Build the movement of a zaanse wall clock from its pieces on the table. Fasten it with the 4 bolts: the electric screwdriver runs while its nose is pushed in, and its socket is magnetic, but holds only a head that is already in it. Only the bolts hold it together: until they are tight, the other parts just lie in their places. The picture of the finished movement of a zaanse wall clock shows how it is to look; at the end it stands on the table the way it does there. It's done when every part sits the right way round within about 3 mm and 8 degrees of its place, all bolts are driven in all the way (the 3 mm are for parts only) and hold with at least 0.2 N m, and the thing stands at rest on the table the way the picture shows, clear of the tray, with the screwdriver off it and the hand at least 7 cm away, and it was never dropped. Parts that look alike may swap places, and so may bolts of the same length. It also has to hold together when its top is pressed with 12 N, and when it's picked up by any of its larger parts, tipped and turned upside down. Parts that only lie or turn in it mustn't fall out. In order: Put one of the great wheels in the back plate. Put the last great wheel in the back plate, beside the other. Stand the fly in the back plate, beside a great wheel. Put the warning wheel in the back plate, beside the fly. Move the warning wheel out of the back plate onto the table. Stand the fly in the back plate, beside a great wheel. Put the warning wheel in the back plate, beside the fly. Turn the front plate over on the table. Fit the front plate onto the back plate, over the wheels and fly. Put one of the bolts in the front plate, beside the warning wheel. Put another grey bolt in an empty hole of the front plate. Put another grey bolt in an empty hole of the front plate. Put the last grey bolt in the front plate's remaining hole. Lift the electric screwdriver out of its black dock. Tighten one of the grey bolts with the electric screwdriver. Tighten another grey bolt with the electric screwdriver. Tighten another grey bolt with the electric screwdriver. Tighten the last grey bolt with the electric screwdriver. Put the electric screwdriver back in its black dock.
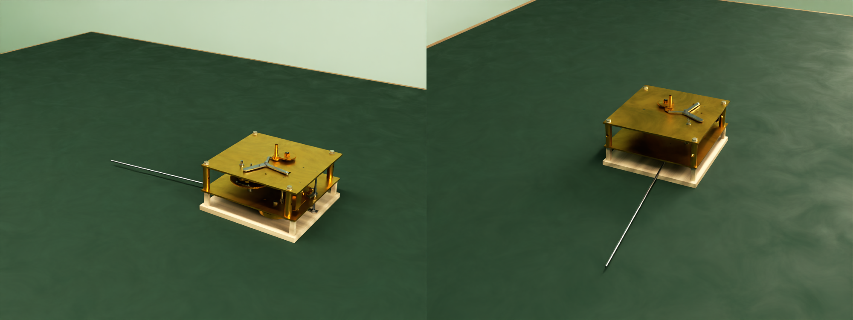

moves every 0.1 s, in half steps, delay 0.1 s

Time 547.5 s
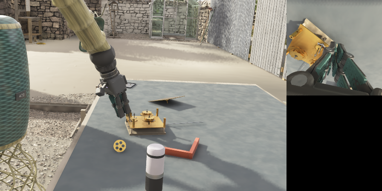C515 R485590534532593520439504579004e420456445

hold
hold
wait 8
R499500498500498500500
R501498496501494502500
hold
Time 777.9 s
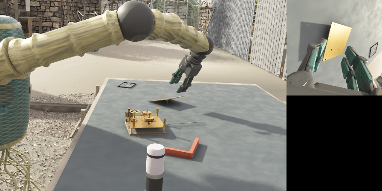C515 R544579607465583543448444565035e495508487

R502546498532498526500
R497540504524498521500
R489530514516498511500
R484526519
R482520519
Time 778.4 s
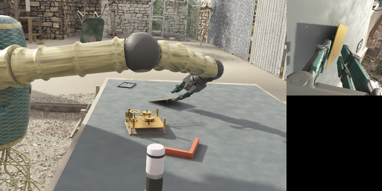C515 R544590607449562559459422547027e499529481

R485516515e504514503
R487512514500500500503
R490510510500500500494
R492504509
R495496505500500500494
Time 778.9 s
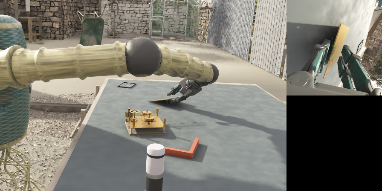C515 R540595611449562560460421547021e500531483

R495490503
R495484505500500500496
R492478509
R492476511
R492474511
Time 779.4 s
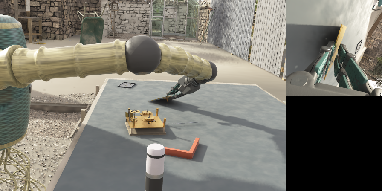C515 R539592613449562560460421547012e500530483

R489474512498500500497
R487476514493500495506
R484476517488500489500
R482474521481500484500
R482476521476500479500
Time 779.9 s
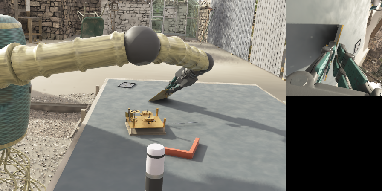C515 R536585616451567556457425551008e499522486

R482478521474500477500
R482480521474500477500e477426546
R479482522474500477500
R479484524474500477500
R479484526474500479500
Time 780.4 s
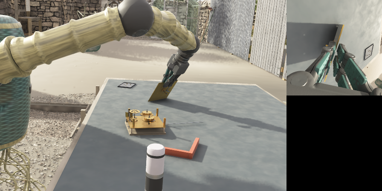C515 R531579622469588536443453567008e491497501

R477488526472500478500
R477490524472500476500
R477492526474500477500e459446574
R479494524476500479500
R481496523476500479500
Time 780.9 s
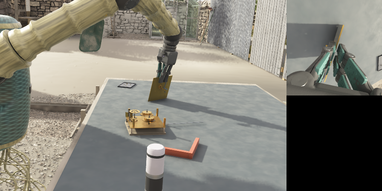C515 R525576629487598515436481575008e482483517

R484496519481500484500
R487498514488500489500
hold
R500500500498500498500
hold
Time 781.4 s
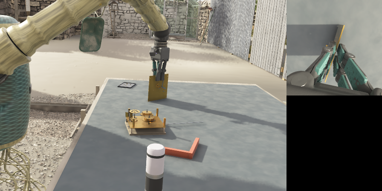C515 R522576633500600500435500576008e475476530

hold
hold
hold
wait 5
R500498500500500500492
hold
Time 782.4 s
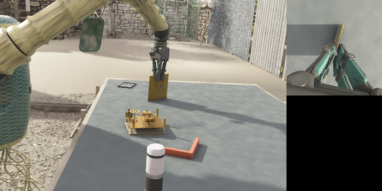C515 R522576633500600500435500576008e474476530

hold
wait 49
R500498502
R500494502
R500488500500496500500
R502484500500492500500
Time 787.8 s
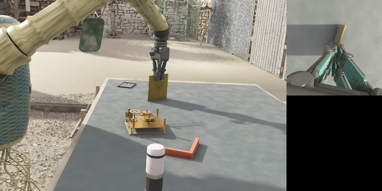C515 R522576633500600500435500576002e474476531

R508484500500484500500
R514488501500474500500
R518494499500464500500e520524490
R521496498500458500500
R523498498500454500500
